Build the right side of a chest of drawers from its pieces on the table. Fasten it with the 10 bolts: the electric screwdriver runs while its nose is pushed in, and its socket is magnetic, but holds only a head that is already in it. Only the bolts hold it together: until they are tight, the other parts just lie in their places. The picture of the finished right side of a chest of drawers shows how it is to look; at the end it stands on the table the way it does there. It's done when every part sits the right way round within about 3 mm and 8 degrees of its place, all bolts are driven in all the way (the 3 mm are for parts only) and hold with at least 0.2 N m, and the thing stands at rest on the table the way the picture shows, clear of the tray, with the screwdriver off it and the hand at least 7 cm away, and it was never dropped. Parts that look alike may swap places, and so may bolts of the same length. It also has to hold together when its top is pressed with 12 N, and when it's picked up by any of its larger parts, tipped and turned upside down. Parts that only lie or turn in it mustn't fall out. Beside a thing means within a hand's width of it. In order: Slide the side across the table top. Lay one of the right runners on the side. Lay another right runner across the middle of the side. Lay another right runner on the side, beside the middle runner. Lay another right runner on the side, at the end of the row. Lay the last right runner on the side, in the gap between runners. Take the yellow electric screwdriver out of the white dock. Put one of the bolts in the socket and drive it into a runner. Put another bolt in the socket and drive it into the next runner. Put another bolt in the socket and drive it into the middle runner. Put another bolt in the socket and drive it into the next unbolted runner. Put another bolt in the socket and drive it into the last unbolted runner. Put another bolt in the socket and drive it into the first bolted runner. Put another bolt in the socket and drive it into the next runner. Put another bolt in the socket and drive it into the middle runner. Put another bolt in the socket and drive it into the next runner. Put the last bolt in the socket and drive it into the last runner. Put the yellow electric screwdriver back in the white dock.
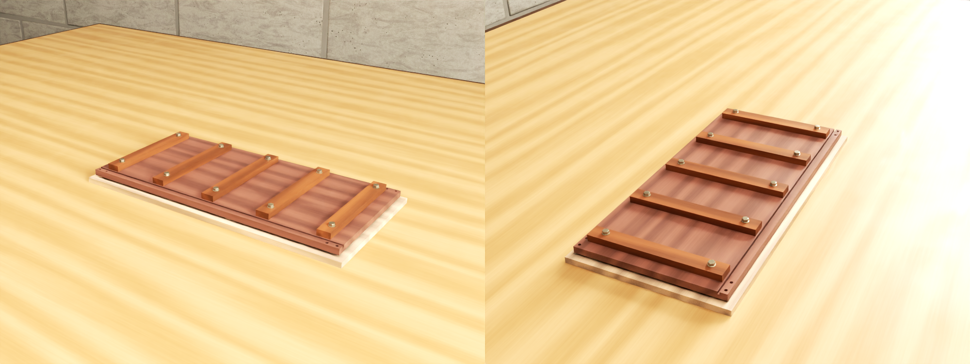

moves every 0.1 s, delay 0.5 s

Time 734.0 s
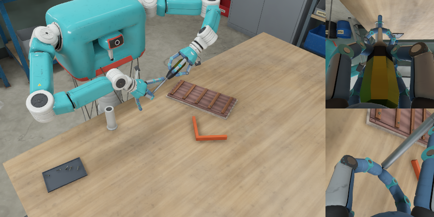C543 R490701485563568538551500414000t500495611i588500616m500506611r414500616e393668431 L514679500430559458572558462027t500521620i521500621m500482620r481500620e562645594

L499497501515488509500i461505469m504532476r534505473
L500497501515487510500i461505469m504532476r534505473
L500498501511490507500i461505469m504532476r534505473
L500497501502498501500i461505469m504532476r534505473
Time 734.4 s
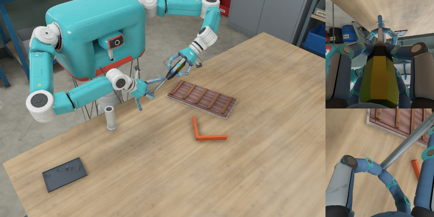C543 R490701485563568538551500414000t500495611i588500615m500506611r414500616e393668431 L514679500430558458571551452027t500521620i521500621m500482620r481500620e562646594

L500497501493506496500i461505469m504532476r534505473
L500498501487511492500i461505469m504532476r534505473
L500498501485512491500i461505469m504532476r534505473
L499498501488510493500i461505469m504532476r534505473
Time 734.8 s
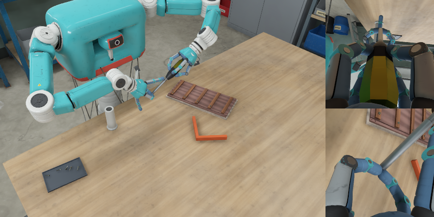C543 R490701485563568538552500414000t500495611i588500615m500506611r414500616e393668431 L514679500430558458570566474027t500521620i521500621m500482620r481500620e562644594

L499497501492506496500i461505469m504532476r534505473
L499497501496503498500i461505469m504532476r534505473
Li461505470m504532477r534505474
Li461505470m504532477r534505474
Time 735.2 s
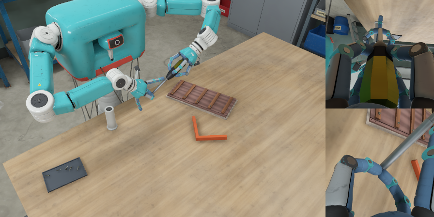C543 R490701485563568538551500414000t500495611i588500615m500506611r414500616e393668431 L514679500430558458571564470027t500521620i521500621m500481620r481500620e562645594

Li461505469m504532476r534505473
Li461505469m504532476r534505473
Li461505469m504532476r534505473
Li461505469m504532476r534505473
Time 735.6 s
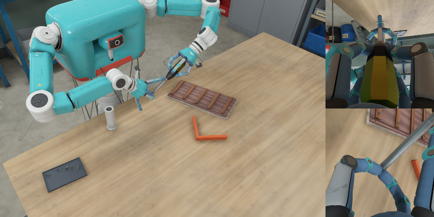C543 R490701485563568538551500414000t500495611i588500615m500506611r414500616e393668431 L514679500430558458571551452027t500521620i521500621m500481620r481500620e562647594

Li461505469m504532476r534505473
Li461505469m504532476r534505473
Li461505469m504532476r534505473
Li461505469m504532476r534505473
Li461505469m504532476r534505473
Li461505469m504532476r534505473
Li461505469m504532476r534505473
L501497501i461505469m504532476r534505473
L501496502i461505469m504532476r534505473
L503495503i461505469m504532476r534505473
L504494503i461505469m504532476r534505473
L505493504i461505469m504532476r534505473
L506493505i461505469m504532476r534505473
L505494505i461505469m504532476r534505473
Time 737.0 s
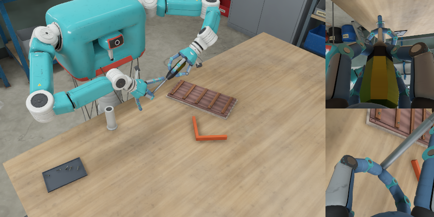C543 R490701485563568538551500414000t500495611i589500615m500506611r414500616e393668431 L514679500430558458571551452027t500521620i521500621m500481620r481500620e562647594

L504495504i461505469m504532476r534505473
L502496503i461505469m504532476r534505473
Li461505469m504532476r534505473
Li461505469m504532476r534505473
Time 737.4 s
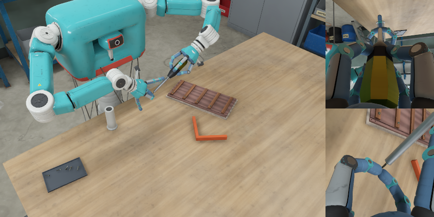C543 R490701485563568538551500414000t500495611i589500615m500506611r414500616e393668431 L516678501430558458571551452027t500521620i521500621m500481620r481500620e562646595

Li461505469m504532476r534505473
Li461505469m504532476r534505473
Li461505469m504532476r534505473
Li461505469m504532476r534505473
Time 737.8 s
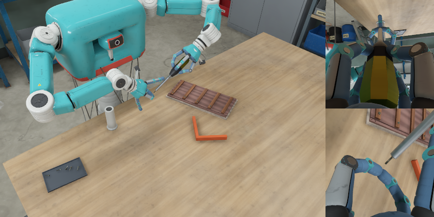C543 R490701485563568538551500414000t500495610i589500615m500505610r414500616e393668431 L518677502430558458571551452027t500521620i521500621m500481620r481500620e562645597

Li461505469m504532476r534505473
Li461505469m504532476r534505473
Li461505469m504532476r534505473
Li461505469m504532476r534505473
Li461505469m504532476r534505473
Li461505469m504532476r534505473
Li461505469m504532476r534505473
Li461505469m504532476r534505473
Li461505469m504532476r534505473
Li461505469m504532476r534505473
Li461505469m504532476r534505473
Li461505469m504532476r534505473
Li461505469m504532476r534505473
Li461505469m504532476r534505473
Li461505469m504532476r534505473
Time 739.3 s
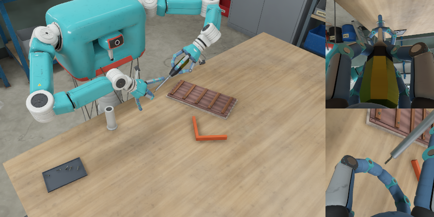C543 R490701485563568538551500414000t500495610i589500615m500505610r414500616e393668431 L518677502430558458571551452027t500521620i521500621m500481620r481500620e562645597

Li461505469m504532476r534505473
Li461505469m504532476r534505473
Li461505469m504532476r534505473
Li461505469m504532476r534505473
Li461505469m504532476r534505473
Li461505469m504532476r534505473
Li461505469m504532476r534505473
Li461505469m504532476r534505473
Li461505469m504532476r534505473
Li461505469m504532476r534505473
Li461505469m504532476r534505473
Li461505469m504532476r534505473
R499497500 L500498501i461505469m504532476r534505473
R496494499 L502498502i461505469m504532476r534505473
R493487497i503500498r499500499 L505497504i461505469m504532476r534505473
R491476495t500498500i503500497m500502500r496500497 L510497506i461505469m504532476r534505473
R490466494t500494501i506500495m500506501r492500494 L513497506500500499500i461505469m504532476r534505473
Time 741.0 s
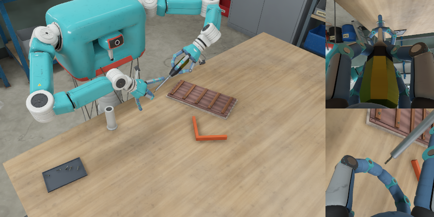C543 R490701485563568538551500414000t500495610i589500615m500505610r414500616e393668431 L518677502430558458571551452027t500521620i521500621m500481620r481500620e562645597

R491459494500500501500t500492500m500508501r491500493 L515497504501501497500i461505469m504532476r534505473
R491457493499501502500t500494500i505500496m500506501 L516495501501501494500i461505469m504532476r534505473
R487460490499501503500t500497500 L518494496502502492500i461505469m504532476r534505473
R481468484499501505500 L518493493502503490500i461505469m504532476r534505473
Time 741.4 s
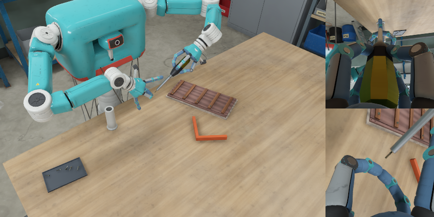C543 R488697484563568538551500414000t500495610i590500614m500505610r414500616e392667430 L520677503430558458571551452027t500521620i521500621m500481620r481500620e562645598

R475480477498502507500 L517493491502503489500i461505469m504532476r534505473
R470489472498502508500 L517493491502503489500i461505469m504532476r534505473
R467494469498502509500 L518494490503504489500i461505469m504532476r534505473
R466496467497503510500e466482500 L518494490503504489500i461505469m504532476r534505473
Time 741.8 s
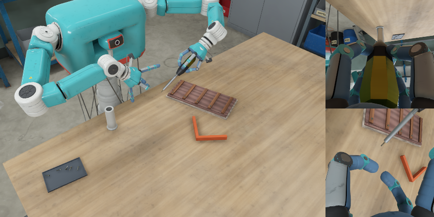C543 R484681480562570536551500414011t500488611i595500609m500512611r405500610e389657427 L527677504433562460574548452027t500521620i521500621m500481620r481500620e562644599

R465499467497504510500 L517494490503503489500i461505469m504532476r534505473
R464499468497503509500 L518493490503504489500i461505469m504532476r534505473
R463499468497503509500 L518493490503504489500i461505469m504532476r534505473
R464499466497504510500 L518494489503504489500i461505469m504532476r534505473
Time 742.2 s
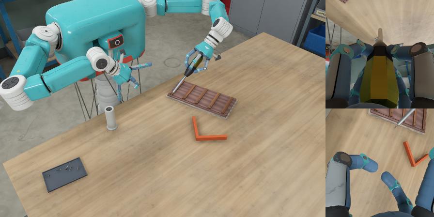C543 R473674470555577533548503412012t500487611i596500609m500512611r404500609e380647425 L535675500442573465578538450027t500521620i521500621m500481620r481500620e562640592

R465499466496504510500 L517494489503504489500i461505469m503532476r534505473
R465499467496503509500 L517494489504504489500i461505469m503532476r534505473
R466500468496503509500 L517494489504504489500i461505469m503532476r534505473
R467504469496504509500 L517495489504505489500i461505469m503532476r534505473
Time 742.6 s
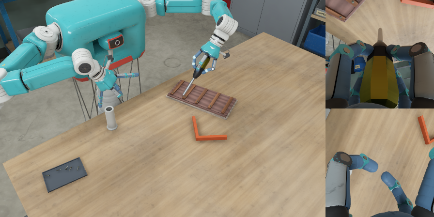C543 R460674457547584528544506410012t500487611i596500609m500512611r404500609e365641426 L542674496451582471580529447027t500521620i521500621m500481620r481500620e561637584

R468510470497504509500 L517495490504505490500i461505469m503532476r534505473
R468516471497503508500e483494508 L517494490504505490500i461505469m503532476r534505473
R470522473496503507500 L517493489504504490500i461505469m503532476r534505473
R472526474496503507500 L517494489504504490500i461505469m503532476r534505473
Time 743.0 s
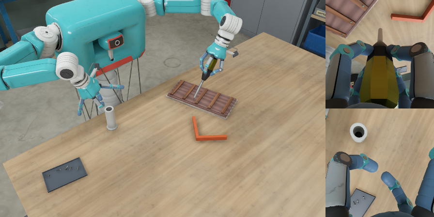C543 R442674440535592520537507408012t500487611i596500609m500512611r404500609e354636429 L551672491465592480580518443027t500521620i521500621m500481620r481500620e559633574

R472529475497503507500 L517496490504505490500i461505469m503532476r534505473
R472529475496503507500 L517495490504505490500i461505469m503532476r534505473
R473527476496503507500 L515494491505505490500i461505468m503532476r534505473
R473527476496503507500 L513497492504504491500i461505468m503532476r534505473
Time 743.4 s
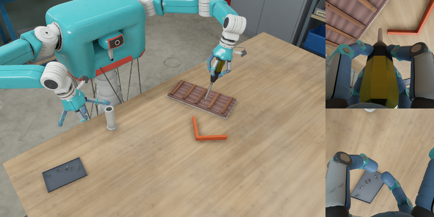C543 R429680427524596515532506405012t500487611i596500609m500512611r404500609e346633433 L559671486478597488578510438027t500521620i521500621m500481620r481500620e555629564

R473528475496503507500 L510501494503503494500i461505469m503532476r534505473
R473529476496503506500 L507504496502502496500i461505469m503532476r534505473
R475528477496503505500 L502507499i461505468m503532476r534505473
R478527480497503505500 L499508500i461505468m503532476r534505473
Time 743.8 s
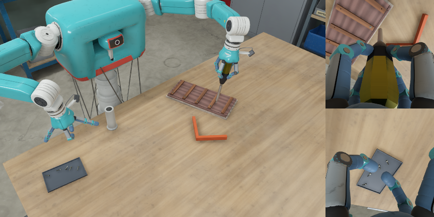C543 R417693416514599509527504404012t500487611i596500609m500512611r404500609e341634435 L567670482491600495574503433027t500521620i521500621m500481620r481500620e550627554

R485525487497502504500 L499508501i461505468m503532476r534505473
R491521493 L500506501i461505468m503532476r534505473
R496514497 L500503501i461505468m503532476r534505473
R499507500 L499500501i461505469m503532476r534505473
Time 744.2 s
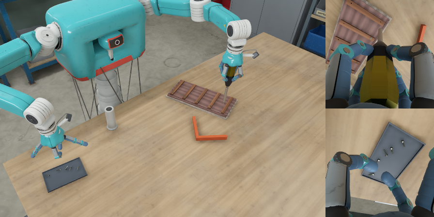C543 R405706405505600503522502403012t500487611i596500609m500512611r404500609e339637436 L571672479500600500571500430027t500521620i521500621m500481620r481500620e544626546

R499502501 Li461505469m503532476r534505473
Li461505468m503532476r534505473
Li461505468m503532476r534505473
Li461505468m503532476r534505473
